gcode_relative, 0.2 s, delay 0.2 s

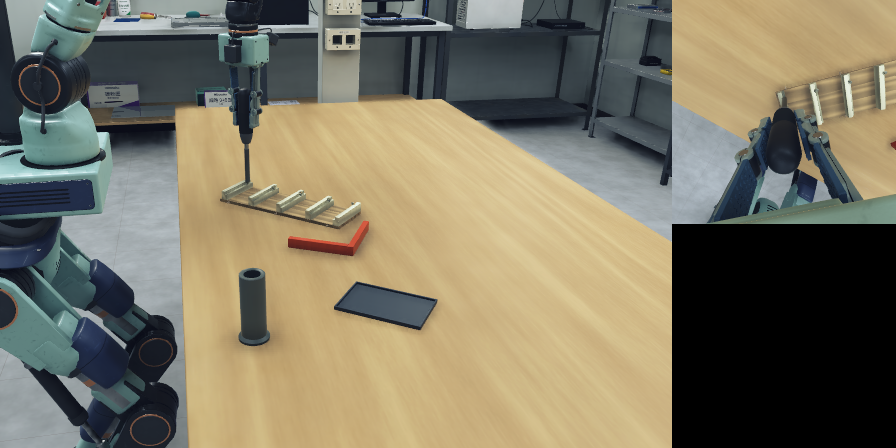R 394 216 941, -1 0 -100, 75 -67 -1, 32. Base. Camera 250 -1295 1330, 21 89 -40, 97 -22 2

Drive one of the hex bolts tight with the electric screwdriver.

G91 G1 X0.0 Y0.0 Z2.7 A0.0 B0.0 C0.0 S0.0
